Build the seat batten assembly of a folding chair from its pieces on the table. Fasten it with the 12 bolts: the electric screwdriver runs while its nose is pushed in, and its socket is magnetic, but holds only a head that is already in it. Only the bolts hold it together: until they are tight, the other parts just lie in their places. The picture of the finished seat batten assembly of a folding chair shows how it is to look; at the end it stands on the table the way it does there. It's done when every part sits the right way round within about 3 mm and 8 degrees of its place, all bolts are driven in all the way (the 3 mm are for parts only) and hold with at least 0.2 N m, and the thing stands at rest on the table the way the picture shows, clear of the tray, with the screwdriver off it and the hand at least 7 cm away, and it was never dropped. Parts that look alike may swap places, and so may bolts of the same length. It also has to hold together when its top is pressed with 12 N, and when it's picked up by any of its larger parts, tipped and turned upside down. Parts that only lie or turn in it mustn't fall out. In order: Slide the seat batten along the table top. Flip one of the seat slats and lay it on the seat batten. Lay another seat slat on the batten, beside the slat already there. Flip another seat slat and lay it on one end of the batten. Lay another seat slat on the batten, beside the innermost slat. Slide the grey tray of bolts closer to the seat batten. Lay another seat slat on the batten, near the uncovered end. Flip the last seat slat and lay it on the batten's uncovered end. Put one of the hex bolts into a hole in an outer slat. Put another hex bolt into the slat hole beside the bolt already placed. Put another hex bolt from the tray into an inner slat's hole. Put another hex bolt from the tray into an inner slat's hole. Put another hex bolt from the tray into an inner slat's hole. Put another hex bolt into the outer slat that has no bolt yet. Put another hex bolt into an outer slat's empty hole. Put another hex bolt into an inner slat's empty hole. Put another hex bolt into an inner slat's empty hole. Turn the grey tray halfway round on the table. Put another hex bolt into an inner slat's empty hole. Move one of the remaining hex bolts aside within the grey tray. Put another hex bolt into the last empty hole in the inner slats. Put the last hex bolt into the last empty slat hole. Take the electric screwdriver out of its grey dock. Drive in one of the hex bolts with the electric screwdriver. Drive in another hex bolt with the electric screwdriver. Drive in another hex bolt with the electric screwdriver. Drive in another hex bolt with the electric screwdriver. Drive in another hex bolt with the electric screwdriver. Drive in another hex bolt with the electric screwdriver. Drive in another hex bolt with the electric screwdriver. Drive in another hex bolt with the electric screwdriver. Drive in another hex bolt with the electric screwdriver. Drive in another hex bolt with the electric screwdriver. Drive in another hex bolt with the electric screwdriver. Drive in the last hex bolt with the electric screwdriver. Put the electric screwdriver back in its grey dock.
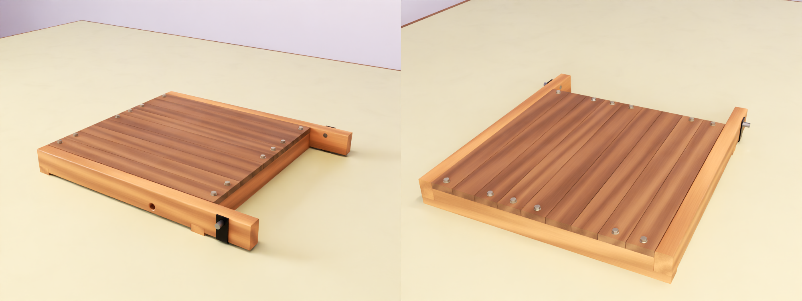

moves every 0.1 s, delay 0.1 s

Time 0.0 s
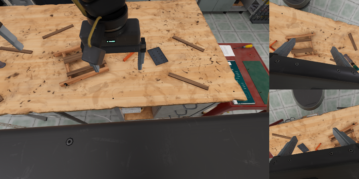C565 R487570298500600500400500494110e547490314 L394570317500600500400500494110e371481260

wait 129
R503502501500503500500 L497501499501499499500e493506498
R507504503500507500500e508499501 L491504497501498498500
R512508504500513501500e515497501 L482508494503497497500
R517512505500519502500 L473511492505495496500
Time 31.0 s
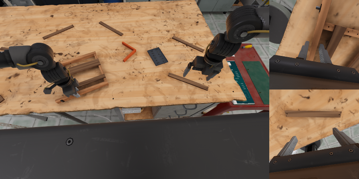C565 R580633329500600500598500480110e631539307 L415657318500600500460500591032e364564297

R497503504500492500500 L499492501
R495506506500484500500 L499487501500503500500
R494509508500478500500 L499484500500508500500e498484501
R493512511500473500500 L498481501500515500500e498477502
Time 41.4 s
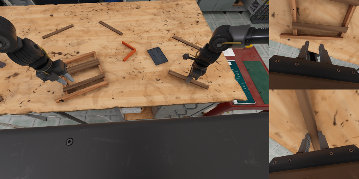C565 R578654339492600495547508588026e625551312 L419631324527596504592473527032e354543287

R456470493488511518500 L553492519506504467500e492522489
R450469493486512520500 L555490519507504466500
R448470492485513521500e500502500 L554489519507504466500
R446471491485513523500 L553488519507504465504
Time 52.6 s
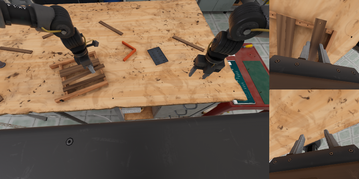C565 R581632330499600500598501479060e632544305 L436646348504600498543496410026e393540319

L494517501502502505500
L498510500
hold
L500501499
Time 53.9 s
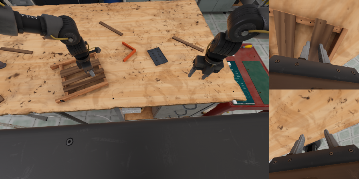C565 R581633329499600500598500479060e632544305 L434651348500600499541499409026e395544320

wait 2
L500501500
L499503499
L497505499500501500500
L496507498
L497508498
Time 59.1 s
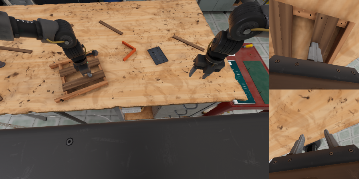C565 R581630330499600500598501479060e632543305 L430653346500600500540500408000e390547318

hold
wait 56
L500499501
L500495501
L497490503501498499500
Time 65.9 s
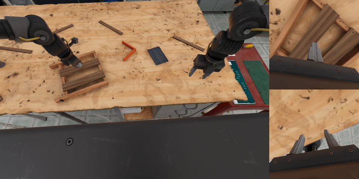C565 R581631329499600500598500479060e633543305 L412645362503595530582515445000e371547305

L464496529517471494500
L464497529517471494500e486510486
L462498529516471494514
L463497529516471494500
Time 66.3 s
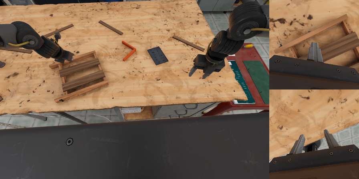C565 R581631329499600500598500479060e633543305 L396643374494586550598514487000e364551299

L464495530516471494539
L466495527515473495500
L469496523514476496540
L476498517511482497540
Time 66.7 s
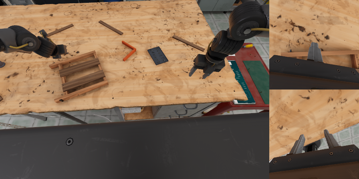C565 R581631329499600500598500479060e633543305 L381642386478575562596505528012e364556298

L483499512508487498540
L490499506504493499534
L496499503
hold
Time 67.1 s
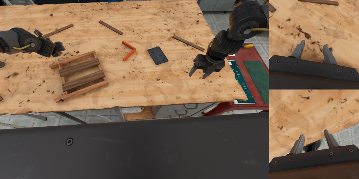C565 R581631329499600500598500479060e633543305 L376641389472571564592500540060e365559299

L501500500501500500500
hold
L500500500500500500500
hold
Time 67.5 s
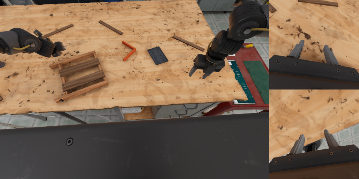C565 R581631329499600500598500479060e633543305 L376641389472571565592500540060e365559298

L500500499 B500500503
R496500503500499500500 L494500495500499500500 B500500514
R488500508500497500500 L482500486500497500500 B500500529
R479499514500495499500 L469501477500495500500e483495481 B500500543
R473498516500494499500 L463502472500494499500 B500500555
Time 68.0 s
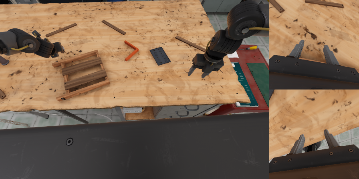C565 R577631332499600500598501482060e625543312 L371641385470571564590500543060e358558291

R474499514500494500500 L466501473500494499500 B500500564
R479500512500494500500 L472500475500495500500 B500500571
R485500509501496500500 L479498480500496501500 B500500574
R490499506501497500500 L487499486 B500500573
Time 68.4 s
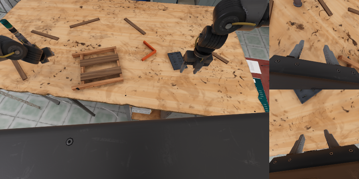C565 R569631337500600499599500489060e622543315 L360642376466571561587500549060e355557287

L494500494500499500500 B500500570
R501500499500500500500 L502500502 B500500564
R508500495500502500500 L511499510500502500500 B500500552
R516500491500504500500 L521498517500504500500 B500500541
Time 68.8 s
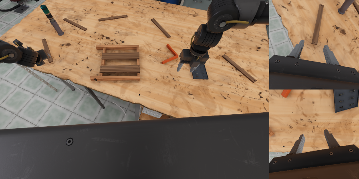C565 R567631339500600500600500492060e620543317 L357642373464571561586500551060e354557284

R522500488500505500500 L528499523500505500500 B500500526
R525501485500506501500 L534499528500505500500 B500500511
R526501484500506501500 L536499529500506500500e522501528
R522501486500505500500e519499482 L531499523500505501500
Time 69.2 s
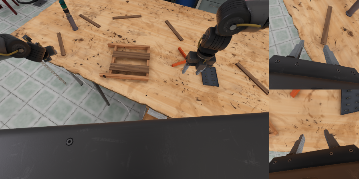C565 R576631333500600500599500484060e630544308 L370642384469571563590499544060e362558295

R514500491500504500500 L519499514500503501500
R505498495 L509500507
R501499497 L502502502
L501500501
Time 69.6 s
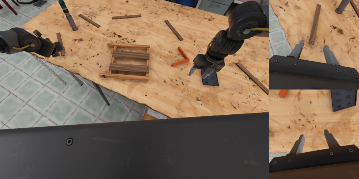C565 R580631330499600500598501479060e632543305 L376641389471571564591500541060e365558299

hold
L501499500500501500500
hold
hold
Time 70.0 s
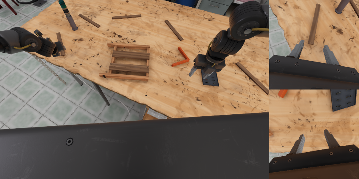C565 R581630329500600500598500480060e632543305 L377641389471571564592500540060e365558299

hold
hold
hold
hold
hold
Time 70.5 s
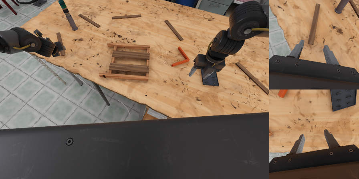C565 R581630329500600500598500480060e632543305 L377641389472571565592500540060e365558299

hold
L500502500
L498506500
L497511500
L495516499500499500500
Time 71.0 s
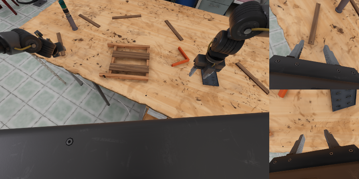C565 R581630329500600500598500480060e632543305 L376644389472571564592500540060e365559299

L496517499
L497516499
L499511500
hold
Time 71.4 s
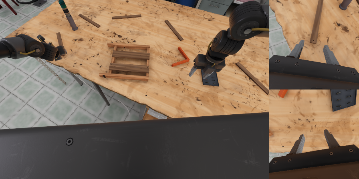C565 R581630329500600500598500480060e633543305 L375650389471571564591500541060e366562299

hold
L500500500
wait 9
L498502504500500500493
L494505512
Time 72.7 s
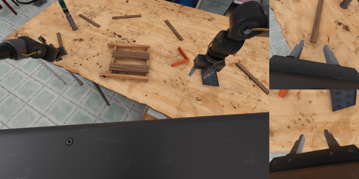C565 R581630329500600500598500480060e633543305 L375651389471571564591500541060e367564300

L491510521500500500484
L488513527
L490513524
L494510514501501500500
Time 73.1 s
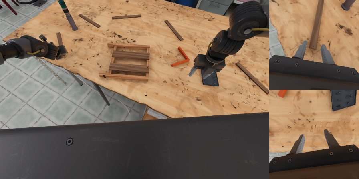C565 R581630329500600500598500480060e633543305 L371655398471571564591500541043e374569305

L498507504
L499503500
L500501500500500500503
hold
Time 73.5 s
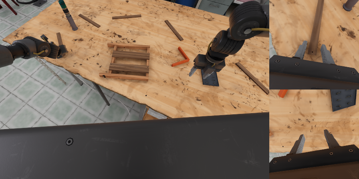C565 R581630329500600500598500480060e633543305 L370658400472571565592500540043e376571306

L500500500
hold
L500499499500500500503
L500500500500500500503
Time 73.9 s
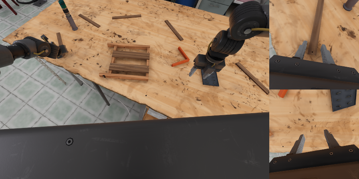C565 R581630329500600500598500480060e632543305 L370658400472571565592500540043e376571306

L500500500500500500496
hold
hold
hold
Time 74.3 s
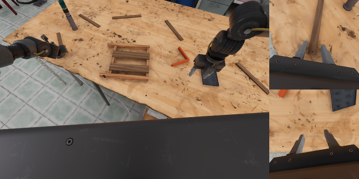C565 R581630329500600500598500480060e633543305 L370658400472571565592500540042e376571306

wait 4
L500503499
L500505499
L499506499
L499505500
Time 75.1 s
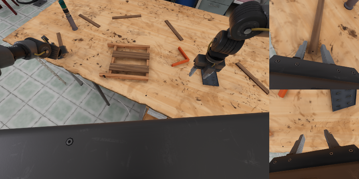C565 R581630329500600500598500480060e633543305 L370659400472571565592500540042e376571306

L500506500
L500500500
hold
hold
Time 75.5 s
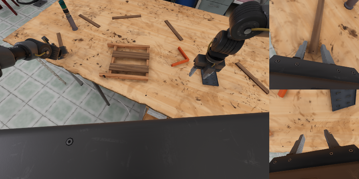C565 R581630329500600500598500480060e633543305 L370659400472571565592500540042e376572306

hold
hold
hold
hold
L500499500
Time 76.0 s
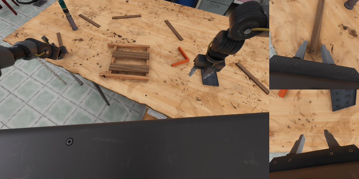C565 R581630329500600500598500480060e633543305 L370659400472571565592500540042e376572306

L500499500500500500473
hold
hold
hold
hold
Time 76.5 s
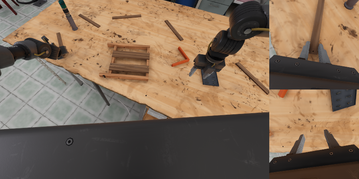C565 R581630329500600500598500480060e633543305 L370659400472571565592500540026e376571306

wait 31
R497499501500501500500 L500498500
R492497504500502501500e494495506 L500494500
R484494508501504501500e488488511 L503489498500502500500
R474492512502507502500e480480517 L509485495500504501500
